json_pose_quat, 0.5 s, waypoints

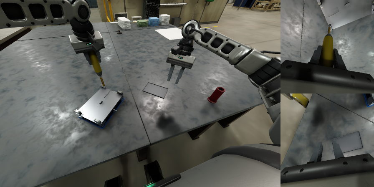R 426 -298 154, -23 27 -94, 76 65 0, 30. L 598 47 226, 31 5 -95, -18 98 0, 34. Base. Head -18 47. Camera 116 -25 460, 65 -21 -73, -31 -95 0
{"right": {"position": [0.426, -0.298, 0.154], "rotation": [0.162, -0.412, -0.893, -0.075], "gripper": 0.030}, "left": {"position": [0.598, 0.047, 0.226], "rotation": [0.160, -0.089, 0.983, 0.012], "gripper": 0.034}, "base": [0.000, 0.000, 0.000], "head": [-0.317, 0.818]}

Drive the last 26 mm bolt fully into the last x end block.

{"left": {"position": [0.598, 0.047, 0.221], "rotation": [0.159, -0.088, 0.983, 0.012], "gripper": 0.000}, "head": [-0.316, 0.818]}
